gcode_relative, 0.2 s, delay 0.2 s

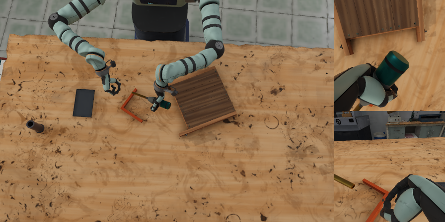R 629 -164 103, 5 68 -73, 91 -33 -24, 0, tips 15 32 90, 16 42 92, 5 36 58. L 729 7 146, 81 -44 -37, 33 -17 93, 0, tips 13 -36 102, 19 -42 104, 4 -35 99. Base. Camera 1075 80 1466, -25 -1 -97, -5 100 1

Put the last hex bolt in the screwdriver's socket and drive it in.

T1 G91 G1 X3.8 Y15.5 Z4.8 A2.3 B7.3 C1.9 S0.4
T2 G91 G1 X0.0 Y0.0 Z0.0 A0.0 B0.0 C0.0 S0.5
